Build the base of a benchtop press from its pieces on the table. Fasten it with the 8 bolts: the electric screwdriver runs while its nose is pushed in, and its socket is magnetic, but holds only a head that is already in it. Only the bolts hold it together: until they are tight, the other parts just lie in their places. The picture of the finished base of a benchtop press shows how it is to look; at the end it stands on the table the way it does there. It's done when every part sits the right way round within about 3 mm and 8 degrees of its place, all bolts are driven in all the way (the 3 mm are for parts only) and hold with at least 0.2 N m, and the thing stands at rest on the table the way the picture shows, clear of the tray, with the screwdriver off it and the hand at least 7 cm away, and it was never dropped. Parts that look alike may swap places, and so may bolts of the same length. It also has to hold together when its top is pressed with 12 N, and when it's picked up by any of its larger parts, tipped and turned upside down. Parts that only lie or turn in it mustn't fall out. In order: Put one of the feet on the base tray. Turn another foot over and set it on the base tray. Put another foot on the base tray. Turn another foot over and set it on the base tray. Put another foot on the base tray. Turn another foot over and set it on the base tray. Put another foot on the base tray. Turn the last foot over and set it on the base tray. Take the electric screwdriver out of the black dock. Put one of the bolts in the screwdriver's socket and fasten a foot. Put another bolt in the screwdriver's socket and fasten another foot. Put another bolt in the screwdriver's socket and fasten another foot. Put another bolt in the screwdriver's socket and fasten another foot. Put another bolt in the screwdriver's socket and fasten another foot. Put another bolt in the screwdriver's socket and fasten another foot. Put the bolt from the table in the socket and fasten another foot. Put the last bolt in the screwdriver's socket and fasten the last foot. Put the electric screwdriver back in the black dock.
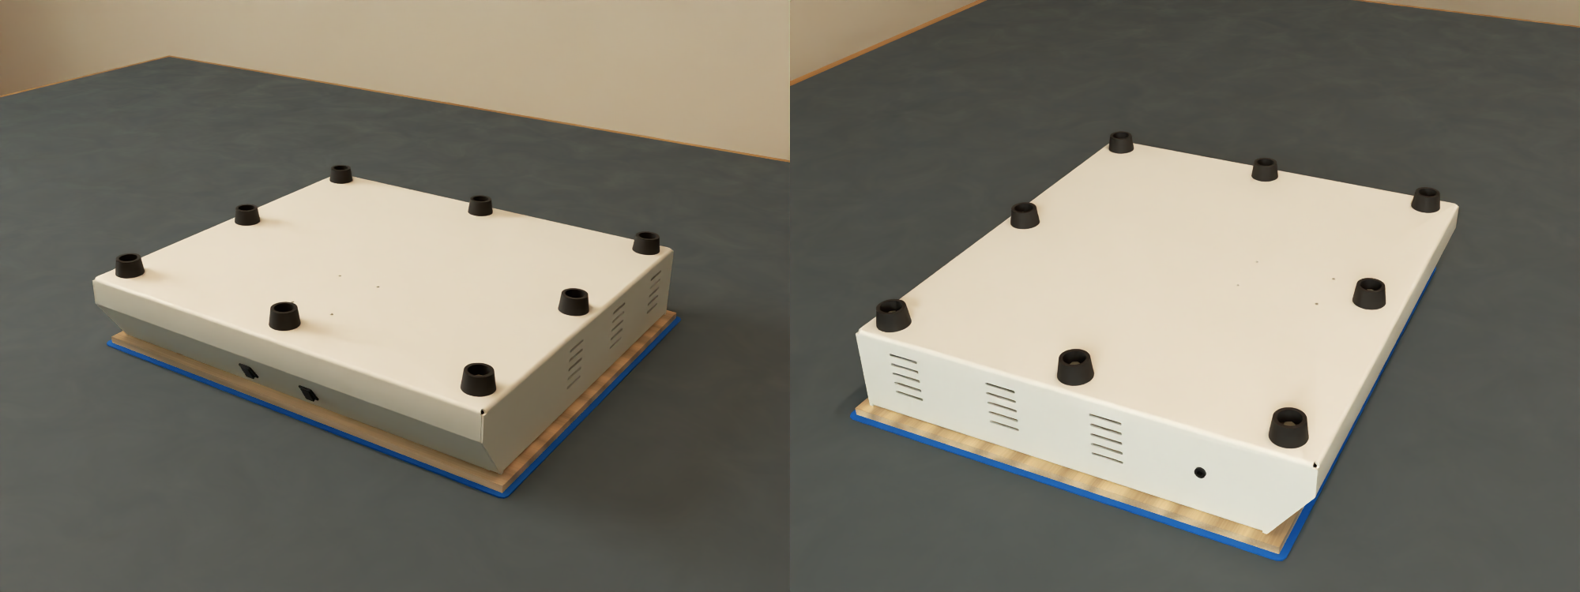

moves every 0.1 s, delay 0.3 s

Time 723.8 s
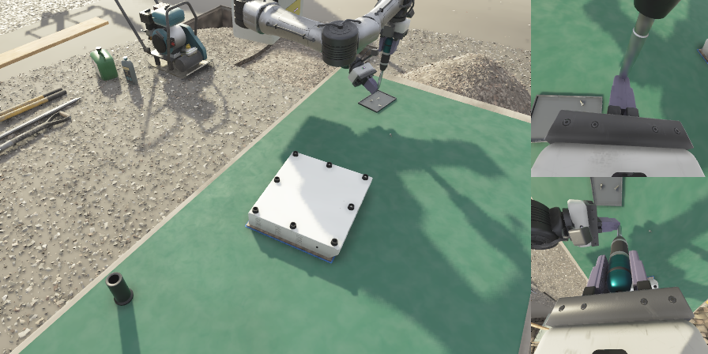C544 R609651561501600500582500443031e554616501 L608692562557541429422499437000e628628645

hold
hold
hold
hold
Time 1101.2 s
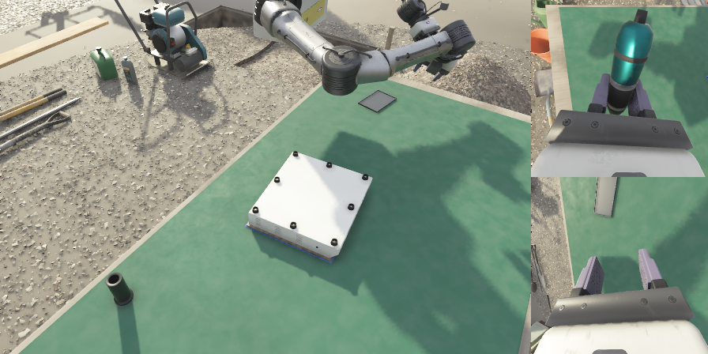C544 R628646515499583556588527461056e550622472 L660655573549553431419499442031e652619684

B502500462
B502500458
B503500455
B503500452
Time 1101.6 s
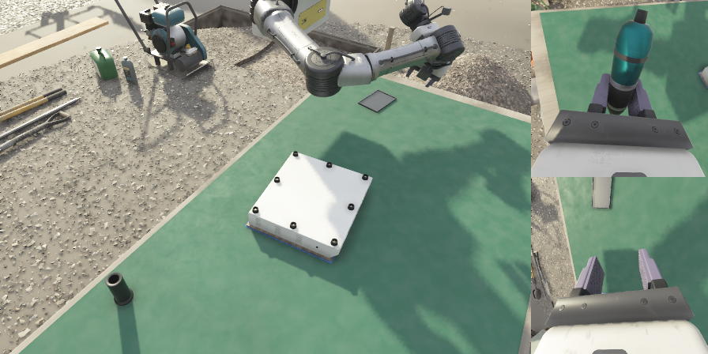C544 R619646506504583556584527453056e538622470 L656655560543553427414499450031e659619672

B504501449
B504501446
B505501442
B506501439
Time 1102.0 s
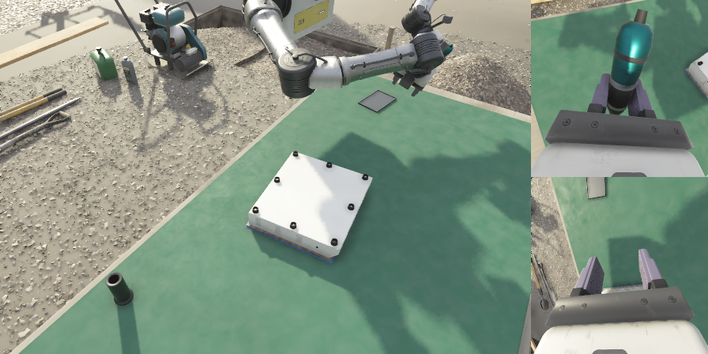C544 R605646493512583554577527442056e519622469 L649655542532553421408499462031e667619653

B507502436
B507503434
B507503431
B508503429
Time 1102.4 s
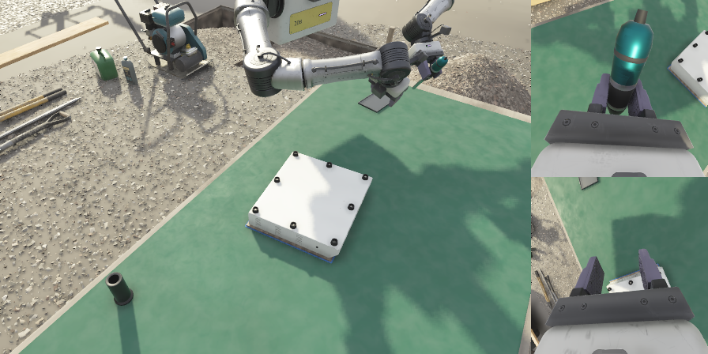C544 R585646480521583552565527429056e497622471 L637655520518553417402499479031e675619626

B509504427
B509505425
B509506423
B509508422
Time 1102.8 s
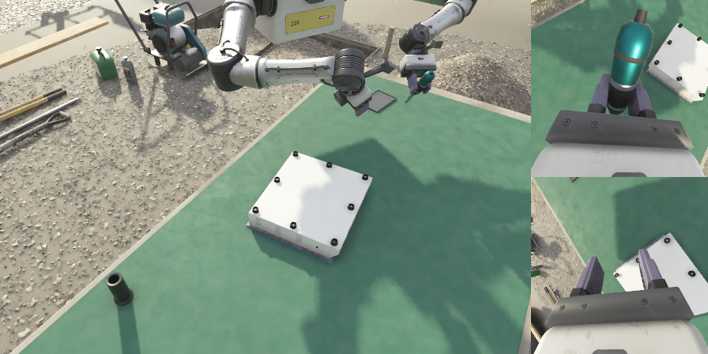C544 R561646469531583546549527417056e472622479 L620655498500553415400499499031e678619593

R500500500 B510509420
B510509418
L500499499499500500500 B510510416
B509511416
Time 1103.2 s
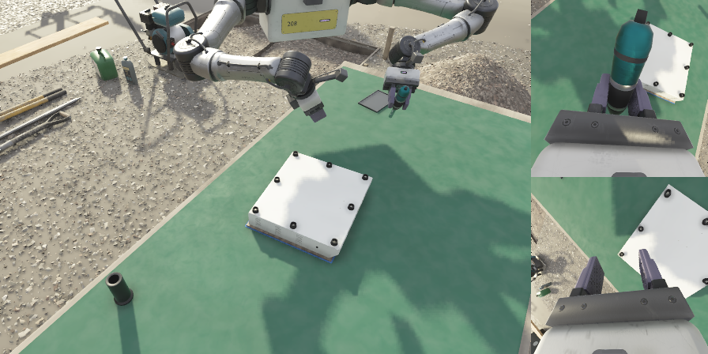C544 R532646463541583537528527408056e448622494 L596655477480553417403499523031e676619556

B508512414
B508513415
B508514414
B507515413
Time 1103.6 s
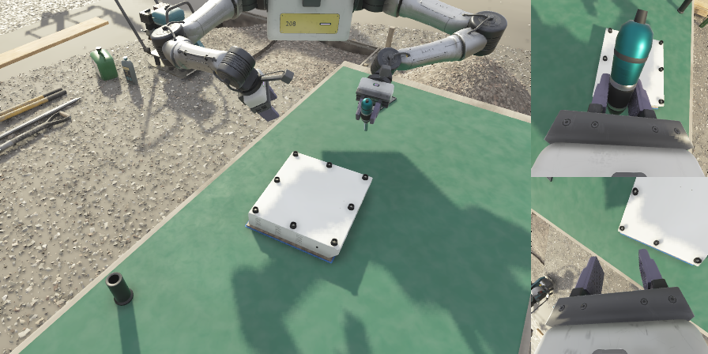C544 R502646465549583526504527404056e429622515 L567655462460552425412499547031e664619519

B505515413
B504515414
B503515414
B502515414
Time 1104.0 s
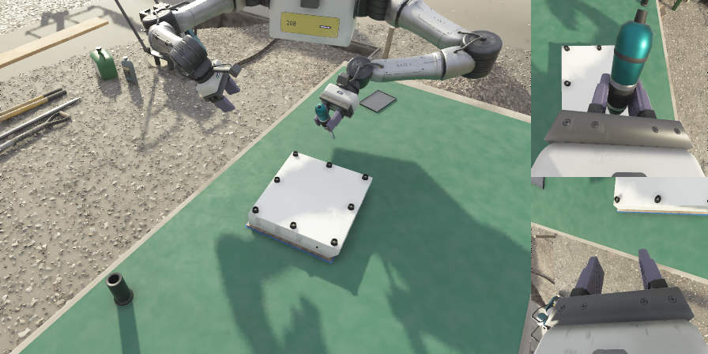C544 R474646475554583512479527406056e416622544 L536655455442552438427500568031e645619485

B502515415
B500515416
B499515417
B499514418
